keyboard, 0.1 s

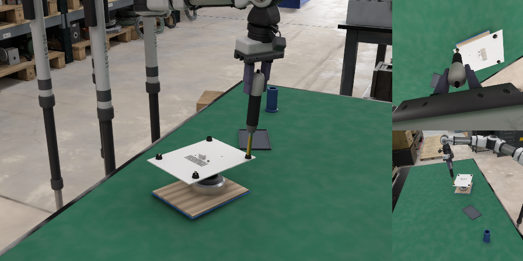R 137 384 1124, -7 100 5, -85 -3 -53, 34. Base. Camera 670, 0 40 92, 100 1 0

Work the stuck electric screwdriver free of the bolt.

> x34
